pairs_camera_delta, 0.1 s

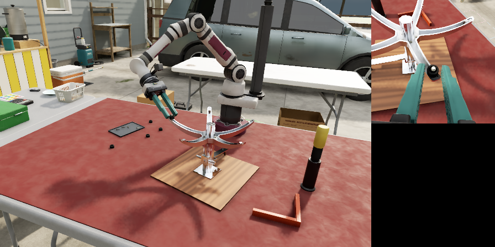R -54 -35 948, 52 79 -33, -75 25 -61, 25. Camera 557, 3 -92 -40

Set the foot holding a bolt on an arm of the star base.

position x=+0 y=-1 z=-1 rotation rx=+0.2 ry=-0.1 rz=+0.0 grip=+7
